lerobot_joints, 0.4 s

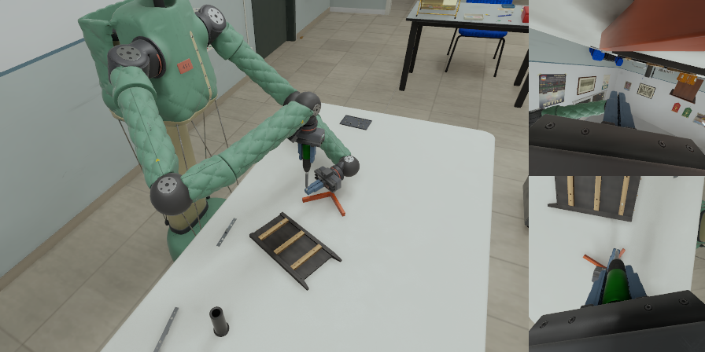R joints 65 40 -70 113 73 -101 -22, 701 -120 256, 0 0 -100, -100 0 0, 31. L joints 39 19 -56 75 126 -77 88, 706 -112 88, -49 -87 -10, 87 -49 0, 2. Torso joints 769. Camera 1070 -1028 1011, -40 65 -65, 88 46 -8
{"right_j1.pos": 65.4, "right_j2.pos": 39.8, "right_j3.pos": -69.6, "right_j4.pos": 113.0, "right_j5.pos": 73.4, "right_j6.pos": -100.8, "right_j7.pos": -21.8, "right_grip.pos": 28, "left_j1.pos": 39.2, "left_j2.pos": 18.8, "left_j3.pos": -56.1, "left_j4.pos": 75.2, "left_j5.pos": 126.2, "left_j6.pos": -76.9, "left_j7.pos": 88.2, "left_grip.pos": 1, "t1.pos": 769.5}

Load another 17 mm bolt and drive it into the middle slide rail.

{"right_j1.pos": 64.8, "right_j2.pos": 39.9, "right_j3.pos": -69.9, "right_j4.pos": 112.9, "right_j5.pos": 72.8, "right_j6.pos": -100.2, "right_j7.pos": -22.0, "right_grip.pos": 0, "left_j1.pos": 39.2, "left_j2.pos": 18.8, "left_j3.pos": -56.1, "left_j4.pos": 75.2, "left_j5.pos": 126.2, "left_j6.pos": -76.9, "left_j7.pos": 88.2, "left_grip.pos": 0, "t1.pos": 769.6}
